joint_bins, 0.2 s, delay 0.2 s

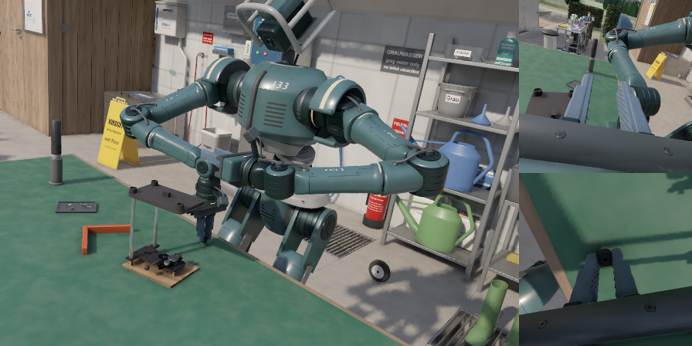R joints 67 17 -104 114 -119 80 11, 282 -5 790, 0 2 -100, 100 0 0, 17. L joints 64 69 -81 117 -5 43 -104, 378 98 1070, 0 -100 0, -100 0 -1, 30. Torso joints 403. Base. Camera 1056 824 1348, -73 -62 -30, -67 73 13

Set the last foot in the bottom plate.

131 161 147 150 137 102 111 33 128 128 128 128 128 128 128 69 128 128 128 128
